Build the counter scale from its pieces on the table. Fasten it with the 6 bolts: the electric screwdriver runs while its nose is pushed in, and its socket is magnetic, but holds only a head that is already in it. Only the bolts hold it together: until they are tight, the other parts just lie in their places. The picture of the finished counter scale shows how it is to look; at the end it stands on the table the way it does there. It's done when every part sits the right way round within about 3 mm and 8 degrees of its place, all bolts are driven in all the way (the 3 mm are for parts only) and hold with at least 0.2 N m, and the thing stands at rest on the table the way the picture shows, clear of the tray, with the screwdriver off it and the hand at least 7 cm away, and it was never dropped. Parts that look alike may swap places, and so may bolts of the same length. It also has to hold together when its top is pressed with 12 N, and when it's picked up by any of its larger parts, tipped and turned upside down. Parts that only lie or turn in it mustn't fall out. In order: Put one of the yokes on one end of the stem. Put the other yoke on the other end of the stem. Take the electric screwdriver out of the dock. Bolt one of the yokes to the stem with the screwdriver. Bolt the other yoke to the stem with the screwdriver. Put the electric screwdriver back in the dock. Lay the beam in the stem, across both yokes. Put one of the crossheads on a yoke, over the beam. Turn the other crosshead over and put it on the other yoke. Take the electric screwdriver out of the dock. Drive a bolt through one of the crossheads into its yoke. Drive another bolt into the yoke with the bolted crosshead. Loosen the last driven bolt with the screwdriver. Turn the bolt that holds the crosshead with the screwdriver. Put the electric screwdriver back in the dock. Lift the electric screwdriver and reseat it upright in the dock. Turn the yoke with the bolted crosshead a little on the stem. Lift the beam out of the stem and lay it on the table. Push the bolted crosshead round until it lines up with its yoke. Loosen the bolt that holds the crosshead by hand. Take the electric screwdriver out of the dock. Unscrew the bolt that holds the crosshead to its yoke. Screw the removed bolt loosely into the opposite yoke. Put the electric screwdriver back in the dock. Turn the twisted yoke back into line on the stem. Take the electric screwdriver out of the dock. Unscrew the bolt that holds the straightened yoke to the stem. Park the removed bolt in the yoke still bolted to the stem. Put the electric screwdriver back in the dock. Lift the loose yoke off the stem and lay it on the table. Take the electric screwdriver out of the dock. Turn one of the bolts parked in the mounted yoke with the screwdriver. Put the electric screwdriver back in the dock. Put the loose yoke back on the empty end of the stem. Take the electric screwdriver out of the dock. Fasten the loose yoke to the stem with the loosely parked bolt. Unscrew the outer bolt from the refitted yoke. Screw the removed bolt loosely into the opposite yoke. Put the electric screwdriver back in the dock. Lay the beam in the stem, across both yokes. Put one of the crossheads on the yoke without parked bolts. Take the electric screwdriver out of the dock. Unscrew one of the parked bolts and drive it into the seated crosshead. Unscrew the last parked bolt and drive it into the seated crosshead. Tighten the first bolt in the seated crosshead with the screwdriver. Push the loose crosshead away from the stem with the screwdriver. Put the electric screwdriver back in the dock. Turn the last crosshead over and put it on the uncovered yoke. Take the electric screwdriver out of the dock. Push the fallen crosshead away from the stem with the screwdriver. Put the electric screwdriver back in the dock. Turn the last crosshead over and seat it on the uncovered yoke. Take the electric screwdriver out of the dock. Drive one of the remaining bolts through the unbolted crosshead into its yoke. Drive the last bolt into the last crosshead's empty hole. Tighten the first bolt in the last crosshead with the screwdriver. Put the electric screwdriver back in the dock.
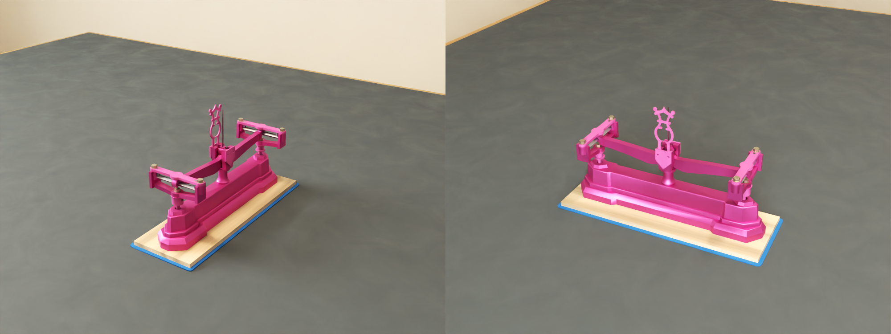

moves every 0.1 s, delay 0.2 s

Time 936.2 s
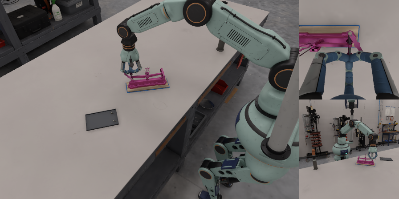C546 R473694479500600499406500534000t500492630i506503629m494503629e543593445

hold
Rt500505498m506497497
hold
hold
